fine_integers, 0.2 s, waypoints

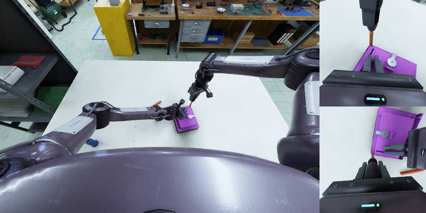R 534 -231 157, 2 1 -100, -46 89 0, 34. L 487 -185 70, 45 -63 -63, -82 -57 -1, 10. Base. Head 0 60. Camera 119 0 759, 50 0 -87, 0 -100 0
53421,-23083,15672,-7473,30320,27,3400,48694,-18467,6995,22418,-11728,10747,963,0,0,0,4,10476

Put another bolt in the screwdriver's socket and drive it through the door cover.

53332,-23148,15094,-7450,30294,97,0,48613,-18241,6133,22586,-11830,10538,982,-4,1,0,3,10490
